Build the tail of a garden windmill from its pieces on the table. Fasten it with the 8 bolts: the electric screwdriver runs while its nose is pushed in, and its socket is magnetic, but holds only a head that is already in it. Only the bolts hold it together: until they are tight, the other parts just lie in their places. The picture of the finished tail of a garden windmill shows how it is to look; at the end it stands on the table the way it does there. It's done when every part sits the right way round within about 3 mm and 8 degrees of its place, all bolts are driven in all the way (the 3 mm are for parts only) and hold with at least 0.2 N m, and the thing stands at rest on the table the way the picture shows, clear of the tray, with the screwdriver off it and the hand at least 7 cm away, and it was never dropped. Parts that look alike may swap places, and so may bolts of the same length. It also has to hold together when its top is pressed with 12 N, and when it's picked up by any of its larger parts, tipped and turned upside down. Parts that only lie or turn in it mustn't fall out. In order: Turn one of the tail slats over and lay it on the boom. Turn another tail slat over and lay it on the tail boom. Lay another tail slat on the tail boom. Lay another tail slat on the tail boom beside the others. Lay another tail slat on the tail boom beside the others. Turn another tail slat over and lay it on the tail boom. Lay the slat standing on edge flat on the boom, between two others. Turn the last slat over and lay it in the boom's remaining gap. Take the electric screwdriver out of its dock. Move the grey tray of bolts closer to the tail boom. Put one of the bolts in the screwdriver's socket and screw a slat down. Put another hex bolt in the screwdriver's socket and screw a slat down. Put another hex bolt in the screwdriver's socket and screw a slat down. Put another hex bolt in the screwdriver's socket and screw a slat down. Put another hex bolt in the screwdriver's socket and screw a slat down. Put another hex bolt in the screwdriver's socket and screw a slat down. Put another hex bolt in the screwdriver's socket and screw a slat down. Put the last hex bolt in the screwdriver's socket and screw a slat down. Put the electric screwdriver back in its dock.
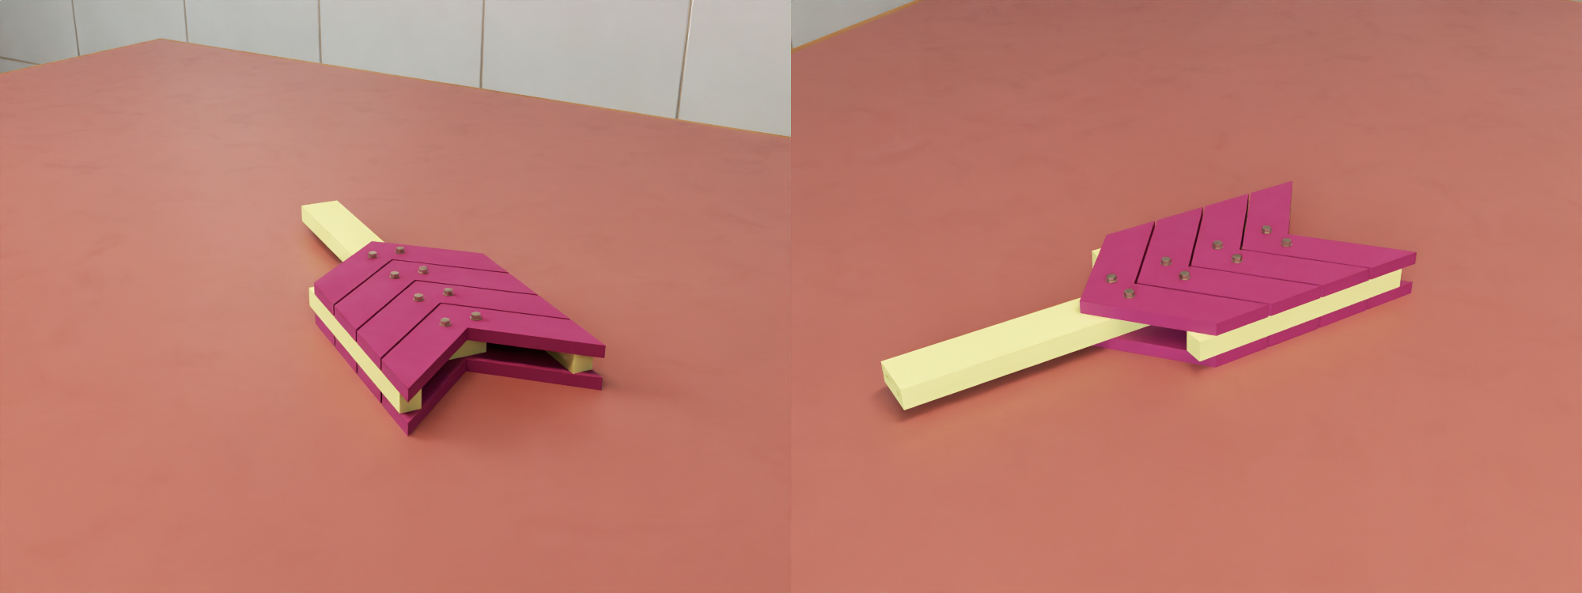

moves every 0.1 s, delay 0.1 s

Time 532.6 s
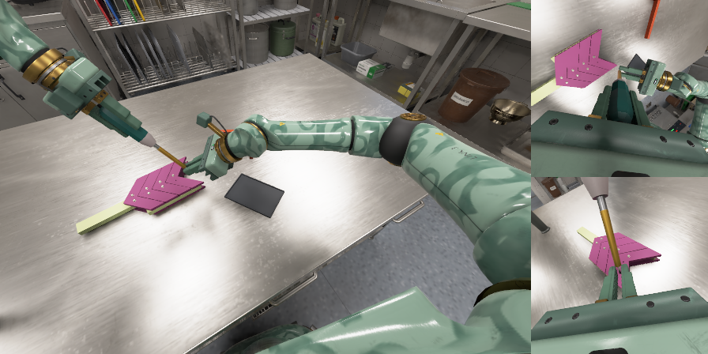C552 R448605339416555503504500600008e565565321 L429573339553585498585447497030e392530268 E482552

R502505500500500501500 L503498499500500506500
R494513502 L505498500501500511500
R489518503500500501500 L507498500501500515500
R486519502 L508499500500500518500
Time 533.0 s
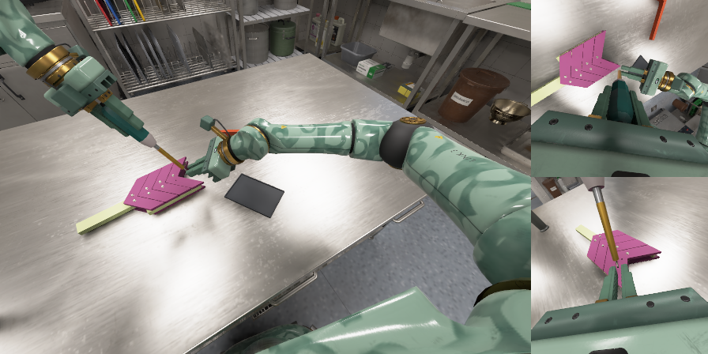C552 R448609339416554503504500600008e564567321 L430573339544590499590456497030e393528269 E482552

R489517501 L509499501500500520500
R493514500 L509498501501500521500
R497509500 L508499501501500518500
R499504500 L506502500501500514500
